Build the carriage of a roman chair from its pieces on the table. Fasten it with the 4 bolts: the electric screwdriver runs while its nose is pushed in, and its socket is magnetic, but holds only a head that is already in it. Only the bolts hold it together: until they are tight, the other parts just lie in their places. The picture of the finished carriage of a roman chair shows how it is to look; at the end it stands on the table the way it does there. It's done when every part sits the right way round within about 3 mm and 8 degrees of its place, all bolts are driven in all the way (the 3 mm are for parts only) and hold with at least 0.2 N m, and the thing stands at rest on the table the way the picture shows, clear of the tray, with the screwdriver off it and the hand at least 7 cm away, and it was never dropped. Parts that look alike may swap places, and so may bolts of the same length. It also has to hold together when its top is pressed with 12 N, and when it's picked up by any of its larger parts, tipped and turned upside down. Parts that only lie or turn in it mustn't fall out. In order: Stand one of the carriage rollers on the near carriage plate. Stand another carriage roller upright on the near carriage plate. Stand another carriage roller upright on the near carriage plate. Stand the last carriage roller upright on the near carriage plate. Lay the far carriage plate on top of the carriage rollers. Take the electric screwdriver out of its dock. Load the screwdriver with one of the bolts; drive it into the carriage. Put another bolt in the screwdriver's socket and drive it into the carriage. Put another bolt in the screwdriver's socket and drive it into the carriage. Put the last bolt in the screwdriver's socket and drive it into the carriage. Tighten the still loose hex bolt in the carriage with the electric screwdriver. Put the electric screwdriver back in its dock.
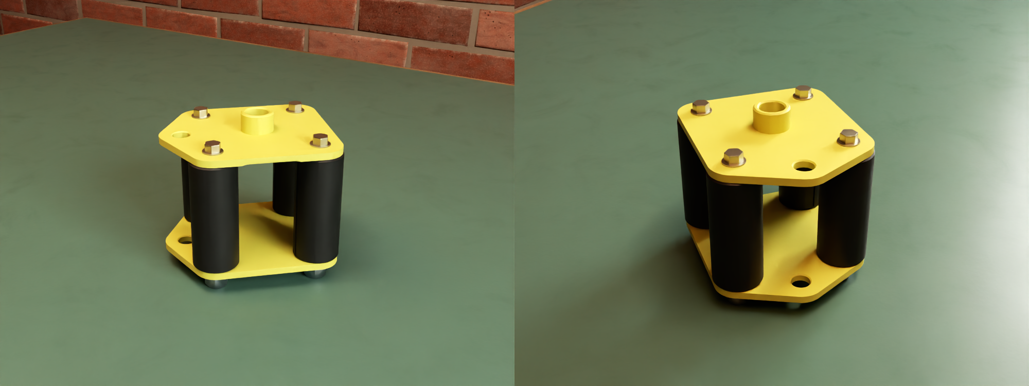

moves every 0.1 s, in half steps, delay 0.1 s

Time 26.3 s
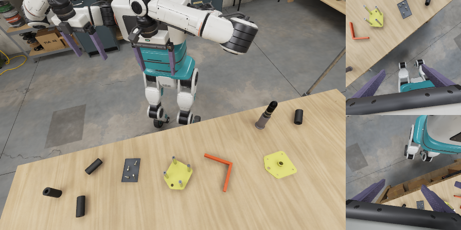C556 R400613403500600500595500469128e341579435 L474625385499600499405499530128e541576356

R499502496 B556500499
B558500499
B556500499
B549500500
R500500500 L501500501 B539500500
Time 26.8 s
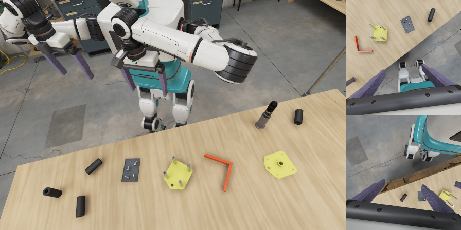C556 R391613373500600500595500469128e332579406 L464625356500600500405500530128e531576327

B525500500
B510500500
R503498503500498500500 L504498504 B501500506
R509498497500496500500 L510498504499496501500 B498500519
R517500481500492500500 L520500500500492500500 B499500535
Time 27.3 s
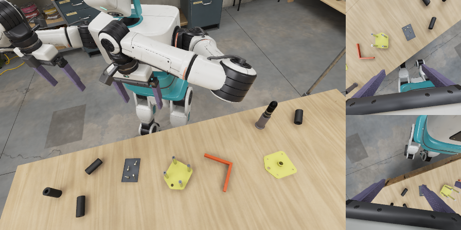C556 R389613364500600501596500472128e331579396 L463625348500600500404500528128e533577322

R525500471500490500500 L530500499500488500500 B500500548
R529500472500488500500 L532500502500488500500 B501500558
R527500479499490501500 L528500506500490500500 B501500565
R522500485499492501500 L521500508500492500500 B501500570
R514500489500494500500 L514500506500494500500 B500500571
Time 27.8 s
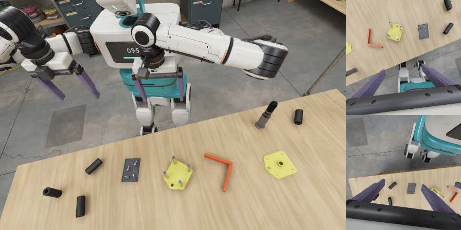C556 R410613345500600501600500501128e347578361 L486625351500600499400500498128e560577345

R509500495 L507500504 B500500568
R500500500 L500500500 B500500562
R490500504499504499500 L493500496500504500500 B500499554
R481500507499506499500 L486500491500506500500e489494494 B500500543
R473500509500508500500 L479500490500508500500 B500500529
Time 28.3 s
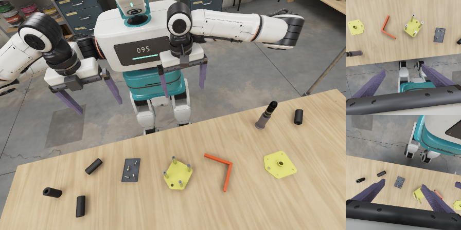C556 R431613335500600501597500525128e363579338 L502625360499600499403499474128e575577369

R467498512500510500500 L476500487501510499500 B500500514
R463498513500512500500 L474500481500512500500
R466500511500510500500 L473500484500510500500
R480500508500508500500 L483500491500508500500
R491500505
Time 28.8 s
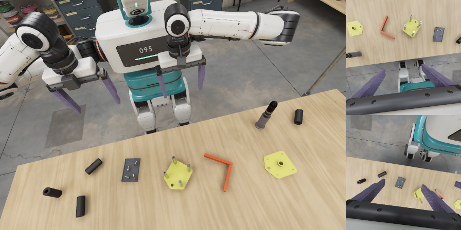C556 R425613337500600500598500520128e358580340 L498625357500600500402500479128e570576366

L499500499
hold
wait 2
R500500500
hold
hold
